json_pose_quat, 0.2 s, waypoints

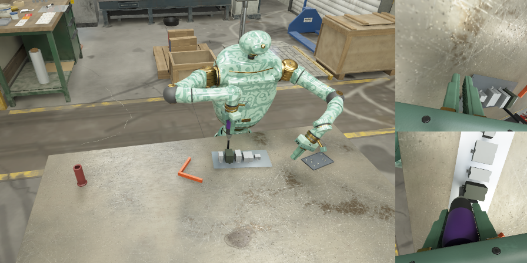R 393 -184 180, 0 0 -100, 96 29 0, 37. L 556 119 80, 1 -52 -85, 8 -85 52, 7. Base. Camera 1588 -602 1090, -79 17 -59, 20 98 1
{"right": {"position": [0.393, -0.184, 0.180], "rotation": [0.001, 0.597, 0.802, 0.000], "gripper": 0.037}, "left": {"position": [0.556, 0.119, 0.080], "rotation": [0.272, 0.962, 0.039, -0.006], "gripper": 0.007}, "base": [0.000, 0.000, 0.000]}

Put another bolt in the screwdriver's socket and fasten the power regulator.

{"right": {"position": [0.393, -0.184, 0.182], "gripper": 0.020}, "left": {"position": [0.557, 0.153, 0.075], "rotation": [0.204, 0.975, -0.081, 0.019], "gripper": 0.009}}
